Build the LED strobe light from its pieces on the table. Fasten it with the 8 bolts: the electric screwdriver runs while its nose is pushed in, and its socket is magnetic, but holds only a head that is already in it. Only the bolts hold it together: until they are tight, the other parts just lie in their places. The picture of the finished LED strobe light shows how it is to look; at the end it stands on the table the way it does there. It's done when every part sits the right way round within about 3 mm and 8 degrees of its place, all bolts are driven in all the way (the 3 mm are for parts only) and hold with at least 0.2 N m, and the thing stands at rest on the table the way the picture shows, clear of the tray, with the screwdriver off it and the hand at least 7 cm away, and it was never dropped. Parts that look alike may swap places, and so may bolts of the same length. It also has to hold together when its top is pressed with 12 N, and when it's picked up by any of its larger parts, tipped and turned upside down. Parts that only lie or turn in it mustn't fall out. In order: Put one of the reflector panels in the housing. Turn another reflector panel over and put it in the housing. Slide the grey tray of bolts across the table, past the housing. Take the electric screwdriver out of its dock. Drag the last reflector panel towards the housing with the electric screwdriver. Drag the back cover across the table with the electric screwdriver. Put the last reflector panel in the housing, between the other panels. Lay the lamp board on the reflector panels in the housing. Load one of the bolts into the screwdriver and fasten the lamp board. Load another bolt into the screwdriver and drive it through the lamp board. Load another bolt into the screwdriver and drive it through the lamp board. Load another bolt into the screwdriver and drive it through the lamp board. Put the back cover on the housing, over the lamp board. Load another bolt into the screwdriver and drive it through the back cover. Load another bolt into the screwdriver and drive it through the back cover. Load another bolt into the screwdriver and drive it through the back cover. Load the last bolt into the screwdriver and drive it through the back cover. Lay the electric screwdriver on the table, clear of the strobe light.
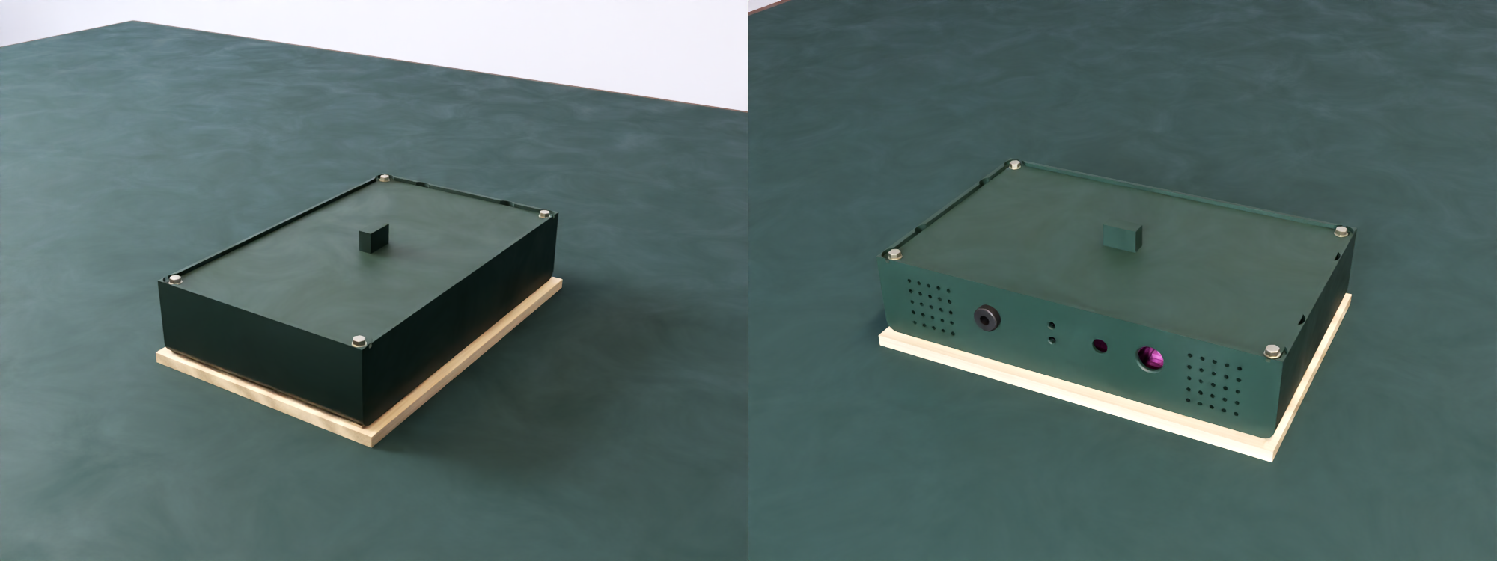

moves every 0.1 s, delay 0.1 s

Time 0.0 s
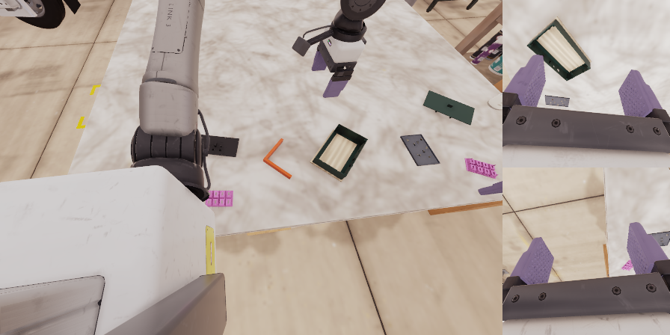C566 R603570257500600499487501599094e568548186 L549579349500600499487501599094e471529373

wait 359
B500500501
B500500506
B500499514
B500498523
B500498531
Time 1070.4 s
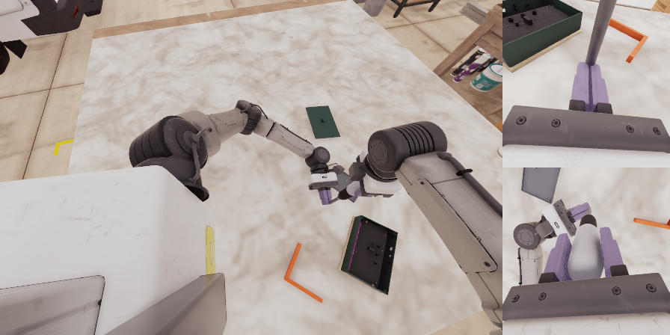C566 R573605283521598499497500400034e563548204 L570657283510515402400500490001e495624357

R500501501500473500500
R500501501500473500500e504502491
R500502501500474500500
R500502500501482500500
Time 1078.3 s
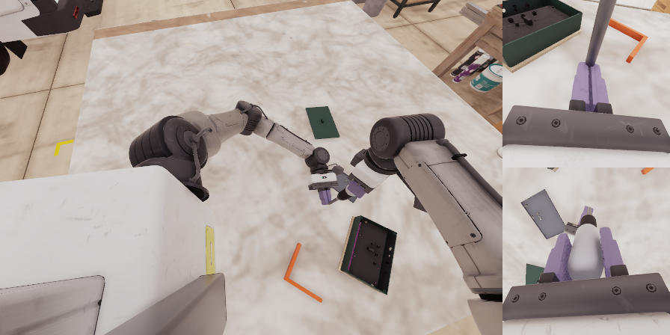C566 R572606282512598482417500444034e561549211 L570657283510515402400500490001e495624357

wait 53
L500500500500500500514
L500500500500500500508
hold
hold
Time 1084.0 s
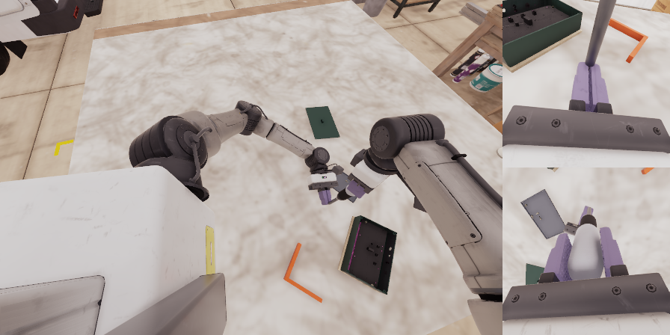C566 R572606282512598482418500443034e561549211 L570658283510515402400500490004e494624357

hold
R500500500500500500500
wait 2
R500498500
R500496500
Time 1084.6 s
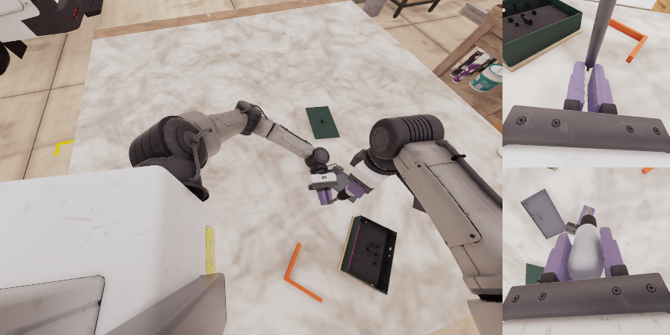C566 R572607282512598482418500443034e561549211 L570658283510515402400500490009e494624357

R501492500
R501490500
R500489500
R500492500
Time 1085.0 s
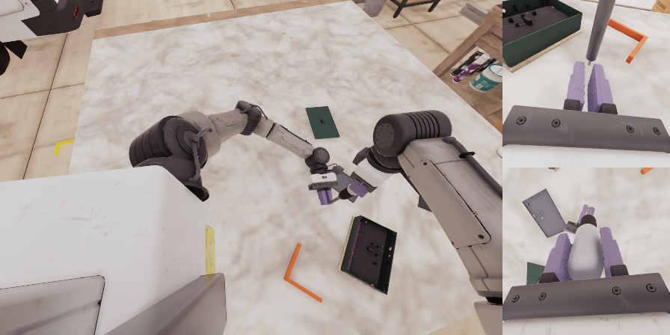C566 R572603282513598482418500443034e560547210 L570657283510514402400500490009e494624357

R500495501
hold
hold
hold
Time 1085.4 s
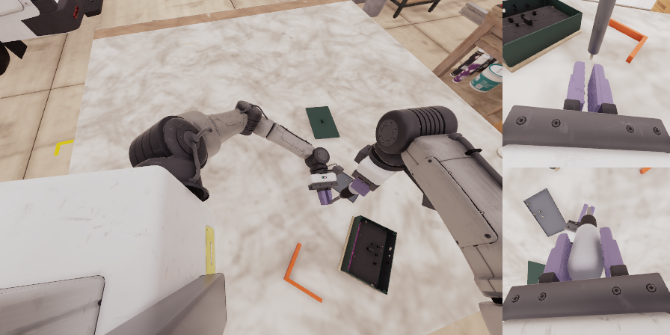C566 R572602282512598482418500443034e560547210 L570657283510514402400500490009e494624357

hold
hold
hold
hold
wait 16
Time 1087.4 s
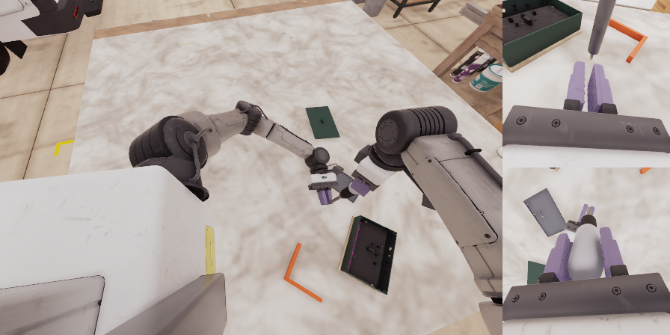C566 R572602282513598482418500443034e560547211 L570657283510514402400500490009e494624357

hold
hold
hold
hold
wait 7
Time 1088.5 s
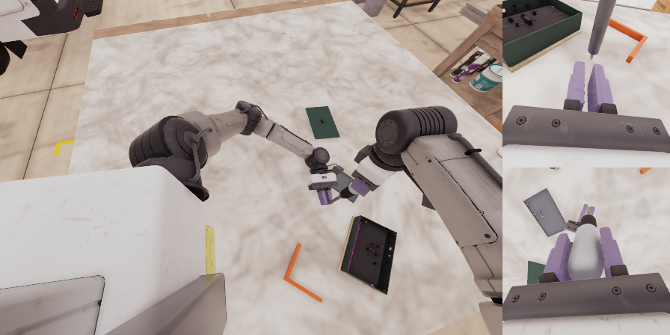C566 R572602282513598482418500443034e560547211 L570657283510514402400500490009e494624357

R503499498
R508499496e500498497
R517500491
R528501485
R538502481 L504499499
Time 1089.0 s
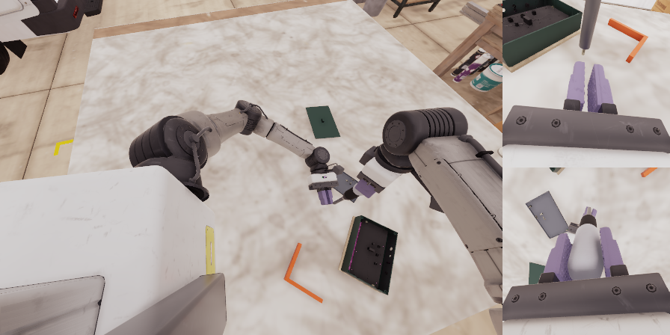C566 R575602280512598482418500443034e561546209 L570657283510515402400500490009e494624357

R544504480e507505487 L509499498
R545504480 L516498495501500500500
R544504480 L524496492502500501500
R544505479 L532495489503500501500
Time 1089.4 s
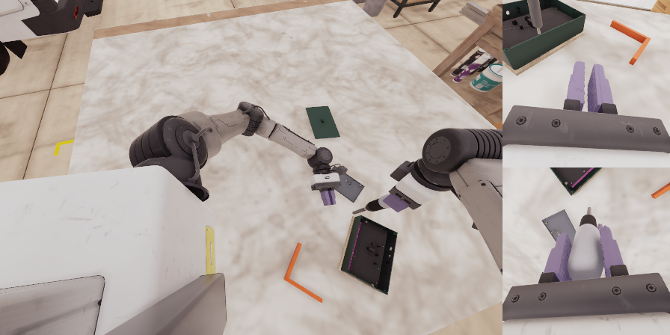C566 R595604271512598482418500443034e565550202 L575657282510515402400500490009e500624354

R546504479 L539493487504500500500
R546503479e501509501 L542493486504500500500
R544503480 L543493486504499500500
R535507484 L542493487504499500500e536490475
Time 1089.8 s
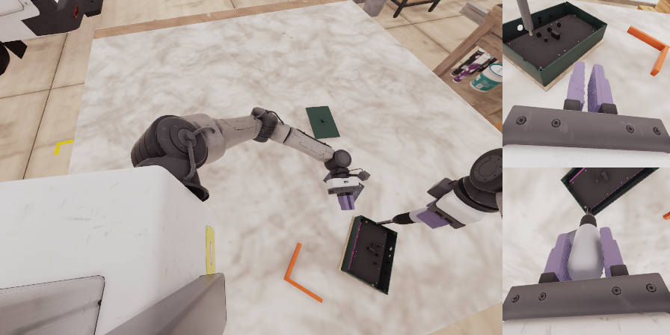C566 R612606263512598482418500443034e565554202 L589654277509520402400499491009e511623347

R522514490 L541491488504500500500
R511515495 L537492490504500500500
R503509498 L529495491503500501500
R500503500 L519497494
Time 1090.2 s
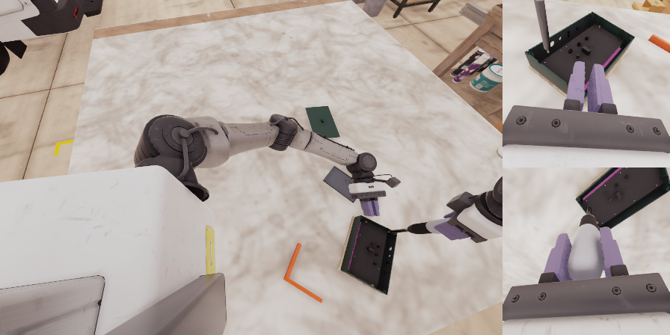C566 R623612257512598482418500443034e565560203 L608650271509526404400500490009e528618333

L510499498501499500500
hold
hold
L500500500
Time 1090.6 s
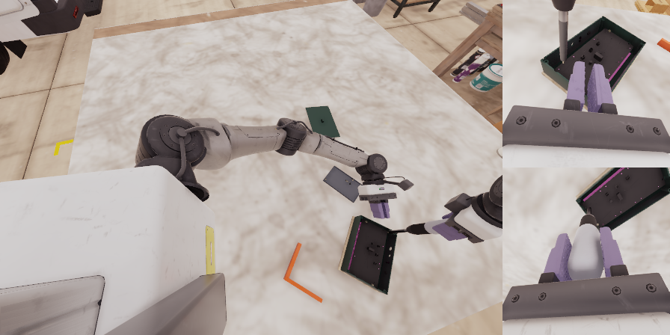C566 R623612258512598482418500443034e565560203 L612650270510527404401499490009e531617331

hold
hold
hold
hold
hold
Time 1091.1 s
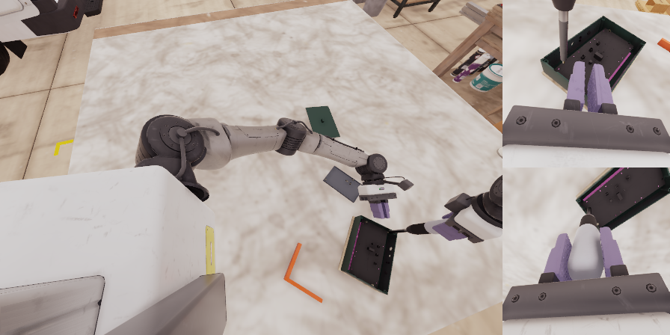C566 R623612258512598482418500443034e565560204 L612650270510527404401499490009e530617331

hold
hold
hold
hold
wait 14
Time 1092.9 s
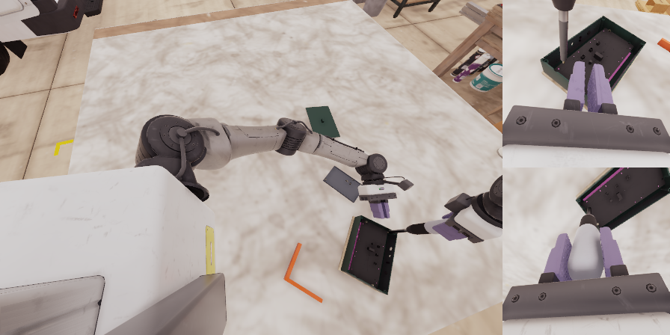C566 R623612258512598482418500443034e565560204 L612650270510527404401499490009e530617331

hold
hold
hold
hold
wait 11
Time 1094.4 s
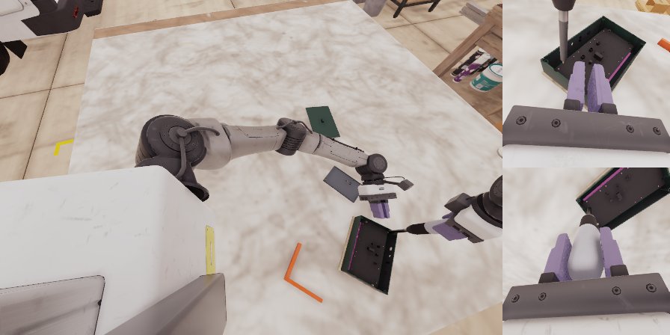C566 R623612258512598482418500443034e565560204 L612650270510527404401499490009e530617331

hold
hold
hold
hold
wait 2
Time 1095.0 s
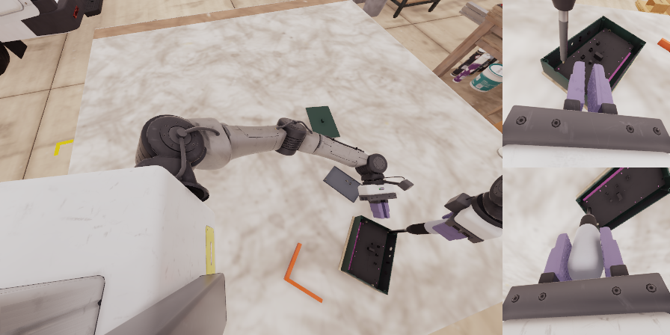C566 R623612258512598482418500443034e565560204 L612650270510527404401499490009e530617331

hold
hold
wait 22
R502502502 L501500498
R503506503 L502501495
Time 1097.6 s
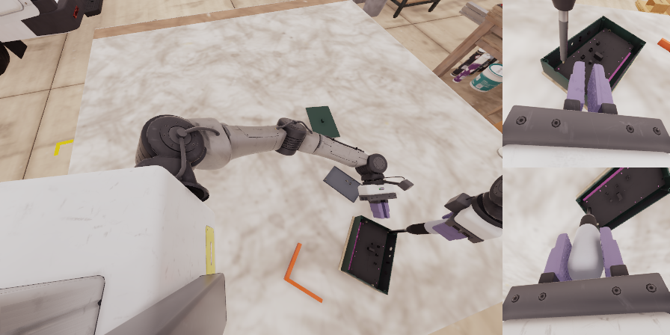C566 R623612258512598482418500443034e565560204 L612650270510527404401499490009e530617331

R504510505 L503505492
R505511506 L503510490
R503510505 L501513492
R501507503 L500514496
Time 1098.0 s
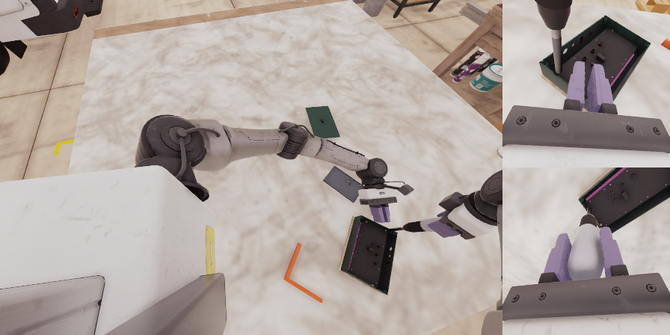C566 R624617260512598482418500443034e564564208 L613653267510527404401499490009e532618328

R501505501 L500511499
R501503500 L500506500
R501502500
R500502500
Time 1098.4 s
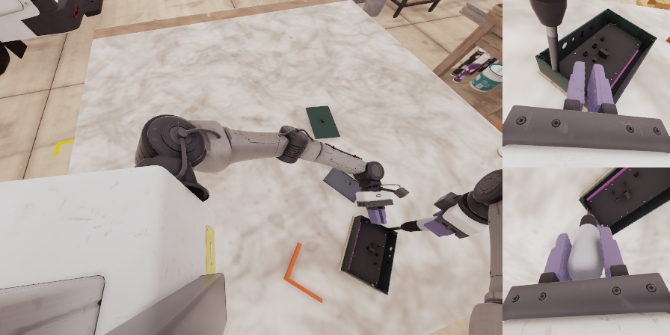C566 R625620260512598483418500443034e563566210 L613657266510527404401499490009e532620325

R500502500
R500501500
R500501501
L501500500
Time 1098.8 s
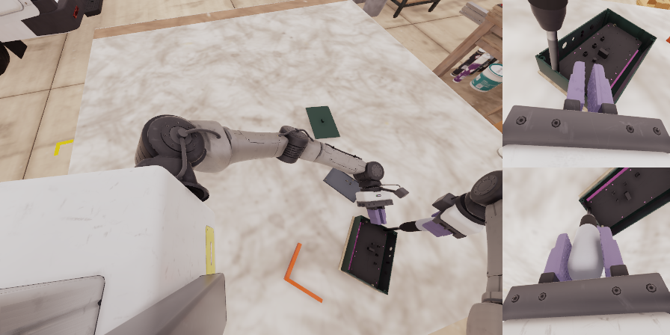C566 R625620260512598483418500443034e563567210 L613657266510527404401499490009e532620325

R500500500
hold
hold
hold
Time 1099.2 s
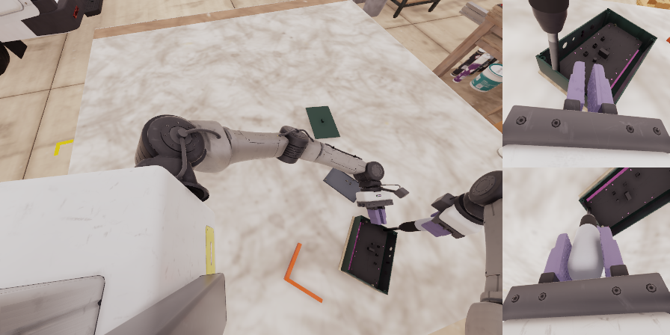C566 R624621260512598483418500443034e563567210 L613657266510527404401499490009e532620325

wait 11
R501500501
R501502501
R500503501
R500505501
R500505500
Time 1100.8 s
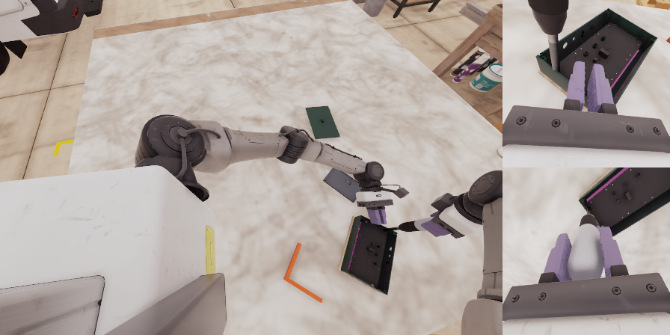C566 R625621260512598482418500443034e563567211 L613657266510527404401499490009e532620325

R500504500
R500504500
hold
hold
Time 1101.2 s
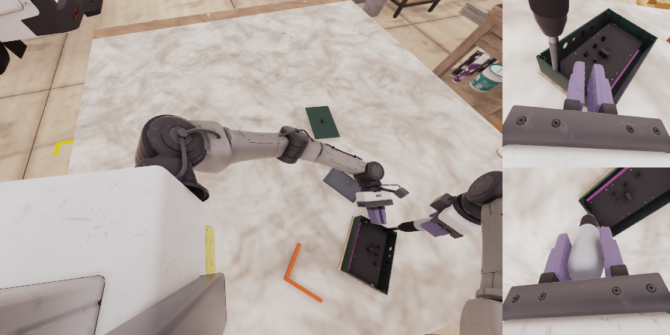C566 R625622260512598482418500443034e563568211 L613657266510527404401499490009e532620325

R500504500
hold
hold
R500504500
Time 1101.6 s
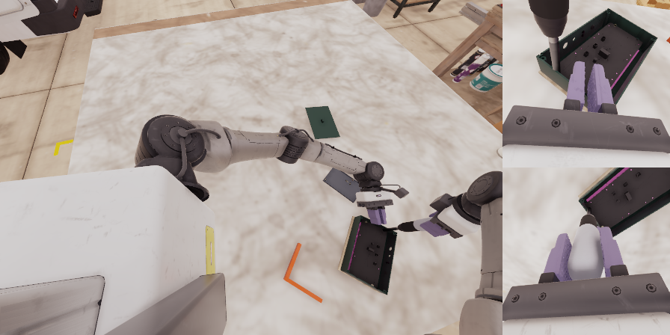C566 R625622260512598482418500443034e563568211 L613657266510527404401499490009e532620325

hold
hold
R500504500 L500501500
L500502500
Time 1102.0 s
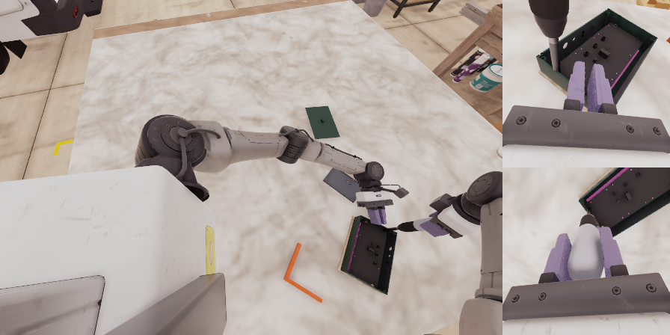C566 R625622260512598482418500443034e563568211 L613657266510527404401499490009e532620325

hold
R500504500 L499502500
R500505500
L500502500
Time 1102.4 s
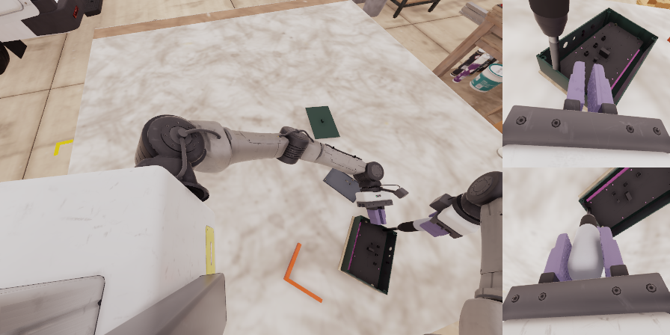C566 R625622260512598482418500443034e563568211 L613657266510527404401500490009e532620325

hold
L500501500
L499502500
hold
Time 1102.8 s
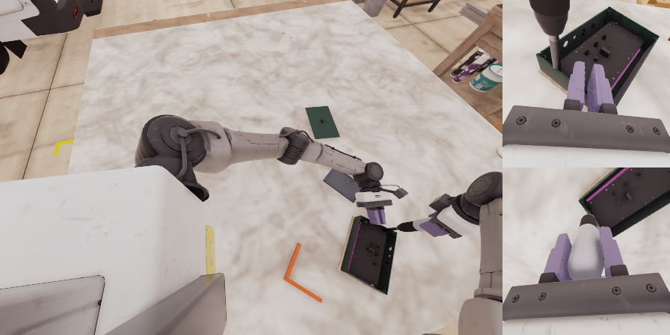C566 R625622260512598482418500443034e563568211 L613658266510527404401500490009e532620324

R500505500 L499503500
L499504500
hold
L498505500
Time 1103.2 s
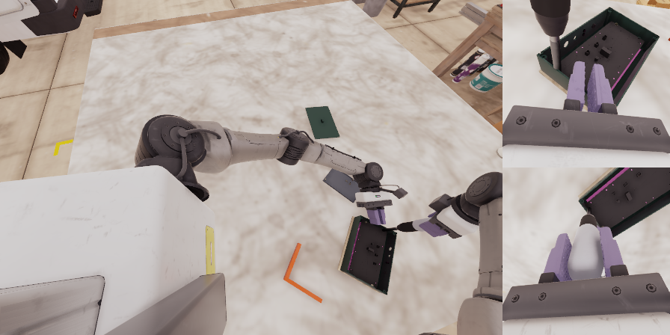C566 R625623260512598482418499443034e563569211 L613658266510526404401500490009e532621324

R499505499
hold
hold
R500505500
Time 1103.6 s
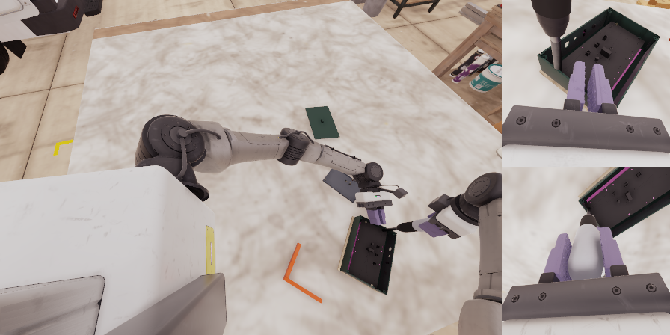C565 R625623260512598482418500443034e563568210 L613658266510526404401500490009e532621323

hold
hold
hold
hold
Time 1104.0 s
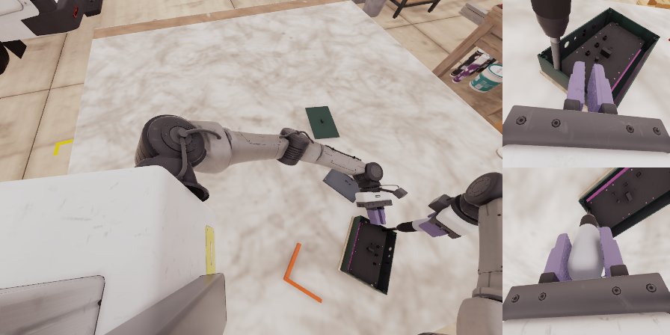C565 R625623260512598482418499443034e563569211 L613658266510526404401500490009e532621324

hold
hold
hold
hold
